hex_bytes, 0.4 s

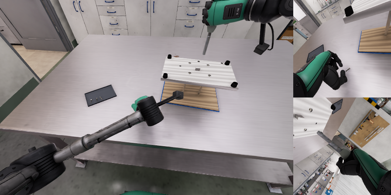R 209 136 505, -4 13 99, -98 19 -7, 0, tips 35 64 103, 20 38 67, 6 36 67, -9 33 63, -22 31 60. L 3 463 313, 15 98 10, 43 2 -90, 4, tips 18 -33 106, 18 -60 108, 7 -43 74, -10 -40 66, -21 -39 59. Base. Head 7 39. Camera 490, -1 75 66, 100 2 0

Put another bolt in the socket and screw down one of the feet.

800800800800800800FFF8008008007FC7F38008008008007F28017F680080080080C807856800800800F58800800800800800800800800800800800800800800800800800800800800
